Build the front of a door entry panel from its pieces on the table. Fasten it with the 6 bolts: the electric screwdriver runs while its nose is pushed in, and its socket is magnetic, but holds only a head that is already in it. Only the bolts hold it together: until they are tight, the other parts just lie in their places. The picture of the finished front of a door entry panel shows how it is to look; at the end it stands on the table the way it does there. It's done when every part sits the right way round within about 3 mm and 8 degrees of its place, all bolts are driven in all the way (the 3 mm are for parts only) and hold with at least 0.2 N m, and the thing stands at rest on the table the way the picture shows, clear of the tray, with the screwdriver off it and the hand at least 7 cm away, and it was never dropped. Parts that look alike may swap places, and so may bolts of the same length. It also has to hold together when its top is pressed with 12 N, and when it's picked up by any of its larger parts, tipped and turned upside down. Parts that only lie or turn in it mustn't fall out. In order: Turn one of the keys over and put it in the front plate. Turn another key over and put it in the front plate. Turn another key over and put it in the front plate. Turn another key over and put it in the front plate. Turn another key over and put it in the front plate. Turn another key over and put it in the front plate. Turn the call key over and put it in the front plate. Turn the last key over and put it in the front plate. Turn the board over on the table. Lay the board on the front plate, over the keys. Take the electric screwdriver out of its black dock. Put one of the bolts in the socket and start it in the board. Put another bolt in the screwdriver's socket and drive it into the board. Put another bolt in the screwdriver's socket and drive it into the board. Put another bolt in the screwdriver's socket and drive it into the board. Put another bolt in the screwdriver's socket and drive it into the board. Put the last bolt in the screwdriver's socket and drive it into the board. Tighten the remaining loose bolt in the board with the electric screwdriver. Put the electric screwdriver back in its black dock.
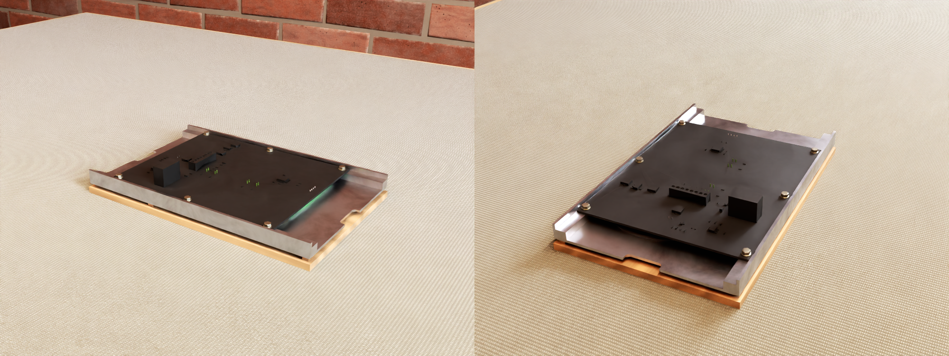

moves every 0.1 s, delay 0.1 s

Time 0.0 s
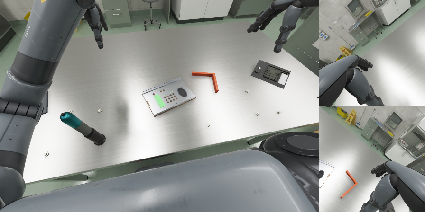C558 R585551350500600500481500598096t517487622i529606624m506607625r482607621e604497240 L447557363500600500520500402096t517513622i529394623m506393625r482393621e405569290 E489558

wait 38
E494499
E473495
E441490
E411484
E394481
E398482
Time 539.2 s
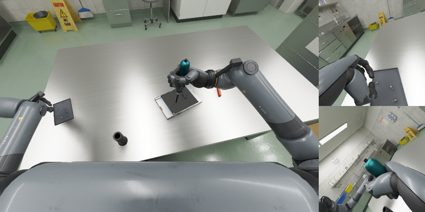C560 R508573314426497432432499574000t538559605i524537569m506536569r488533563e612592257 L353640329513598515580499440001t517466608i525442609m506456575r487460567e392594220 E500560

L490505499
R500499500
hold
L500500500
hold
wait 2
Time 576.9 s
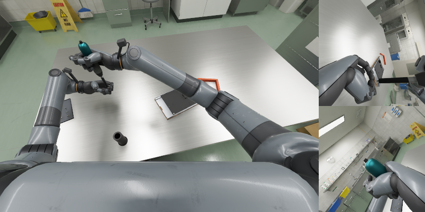C560 R426572333427499432432499573000t538559605i524537569m506536569r487533564e555589304 L438620343586491449452452427000t518460607i524448608m506456571r487459563e403604262 E500560

R518498507500505501500 L494506505t500506500i501494500m500500503r500501503
R531500512500510503500 L495505508501500501500m500500502
R542505515499515505500 L503504510502500504500i500498500
R549508515499518506500 L515503511505500509500
R550510516499518506500m500508491r499509491 L525502511508499515500
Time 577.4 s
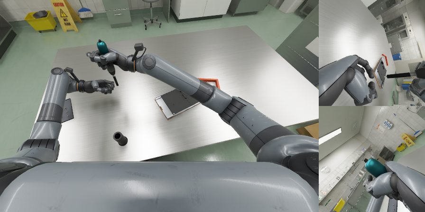C560 R443574341414492450450497586000t538559605i524538569m506536569r487533564e573593297 L439623348586498449455451426001t518466607i525441609m506456575r487460566e404602266 E500560

R549510518498517506500e533515471 L533502511511499519500
R548511519497516505500e520526461 L539503511512499521500
R549512519497514505500e517524461 L543505512512500521500
R549513519498513504500e515518465 L544506513513501521500
R549513521498513503500e512514467 L545506514513501520500
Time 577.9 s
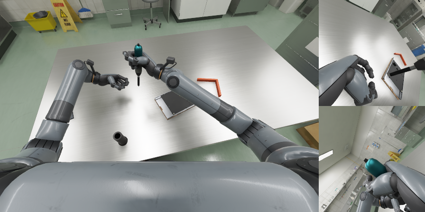C560 R472581353404482479479498598000t538559605i524538569m506537569r487533563e586603279 L462627356577544454474456414001t518466607i525441609m506456575r487460566e406603267 E500560

R549513521497512503500 L545505515513501519500
R549513520497510502500m500508490 L545506515512501519500
R550512520497509501500 L545506515512502518500
R550512521496508501500 L545506516513503517500
R550511522496507500500 L545507517513503517500
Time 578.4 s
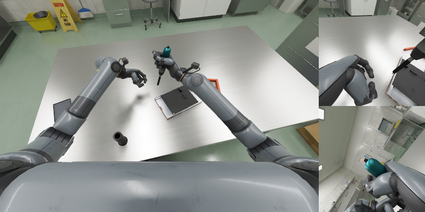C560 R496587364403478497496504600000t538559605i524538569m506537569r487533563e592607266 L483632364557574463482468407001t518466607i525441609m506456575r487460566e413603277 E500560

R548510522496506499500 L544508517514504516500
R547510522496504497500 L543509517514504515500
R544510520496503496500 L541510517515504514500
R539510517497501496500 L537510517515505513500
R532510513497500496500 L532510516515505511500
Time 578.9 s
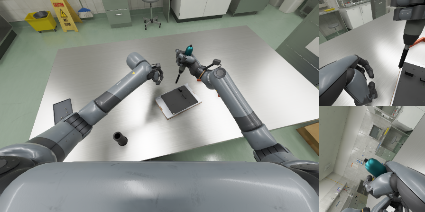C560 R521593376402482505503511599000t538559605i524538569m506537569r487533563e595606263 L504637374531593482480488403001t518466607i525441609m506456575r487460566e428600289 E500560

R524509510498500496500 L527509515514505508500
R517510508499500497500 L520508512512504506500
R510512505m501507490 L513506509510503504500
R505511502 L508505506509502503500
L505502503508502502500
